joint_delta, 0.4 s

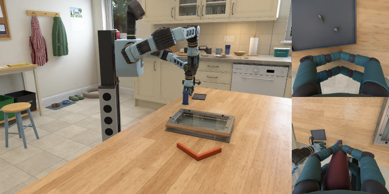R joints 117 52 -99 113 -69 78 -7, 445 -124 275, 13 26 -96, -35 -89 -29, 6, tips 19 -11 129, 19 12 128, -19 9 128, -19 -11 129. L joints 74 39 -95 98 75 -77 125, 461 141 8, 0 0 -100, -43 -90 0, 0, tips 19 5 108, 19 -5 108, -19 -5 108, -19 5 108. Torso joints 640. Base. Camera 198 -1501 485, -4 96 -28, 100 3 -1

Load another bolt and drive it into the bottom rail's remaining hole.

R501500501500501501500494t498508497i503479488m503487494r503520489 L499527504517512529224500t500491492i500514487m500514488r500486488 B500500500
